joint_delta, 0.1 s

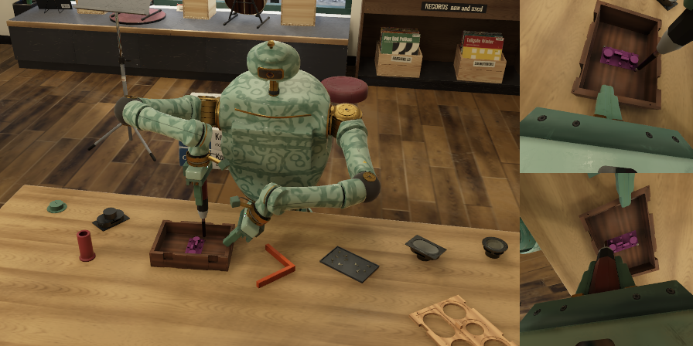R joints 130 40 -99 107 -107 108 -56, 515 -164 165, 1 1 -100, 100 -5 0, 31. L joints 93 19 -78 86 -107 68 -43, 583 -70 65, 4 -65 -76, -100 -7 0, 0. Torso joints 156. Base. Camera 1918 236 1089, -86 -14 -50, -16 99 1

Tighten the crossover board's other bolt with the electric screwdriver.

R501500500498501501498490 L498498497496498499500502 B500500500
